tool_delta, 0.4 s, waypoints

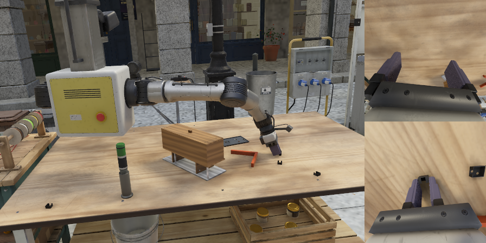R 417 610 1356, 37 92 -11, -29 0 -96, 20. L -282 385 1715, 0 100 0, 99 0 -14, 94. Base. Camera 629, -2 30 95, 100 6 0

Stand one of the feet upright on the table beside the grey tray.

R501500497500500500480 L500500500
